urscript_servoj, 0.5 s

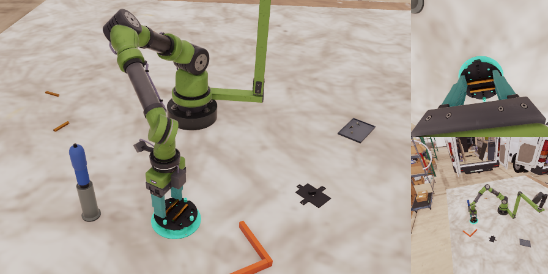R joints 36 53 58 93 -70 74 -51, 464 16 48, 0 0 -100, -91 41 0, 60. Camera 1184 208 787, -80 -11 -59, -13 99 0
servoj([0.6317, 0.9230, 1.0092, 1.6242, -1.2210, 1.2955, -0.8925])
rq_move(94)

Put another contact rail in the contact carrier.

servoj([0.5479, 0.8426, 0.8527, 1.6263, -1.0497, 1.1950, -0.9405])
rq_move(121)
